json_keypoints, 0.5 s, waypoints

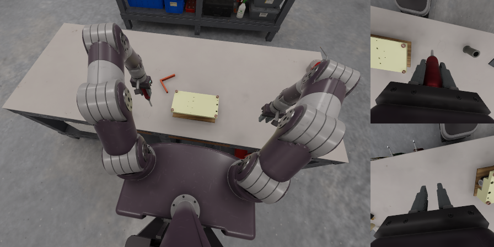R 427 -369 215, -1 1 -100, 0 100 1, 27. L 459 308 268, -2 -1 -100, 0 100 -1, 34. Base. Camera 3 9 988, 39 6 -92, 16 -99 0
{"right": {"points": [428.2, -370.2, 335.1, 426.9, -392.4, 214.9, 426.8, -345.9, 215.3]}, "left": {"points": [461.3, 310.2, 387.5, 459.2, 335.4, 267.2, 459.1, 281.6, 267.9]}, "base": [0.0, 0.0, 0.000]}

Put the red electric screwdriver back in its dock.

{"right": {"points": [427.8, -369.5, 335.2, 426.5, -391.9, 215.1, 426.4, -345.4, 215.4]}, "left": {"points": [448.0, 510.4, 390.2, 445.9, 531.4, 270.1, 445.8, 487.6, 270.4]}}
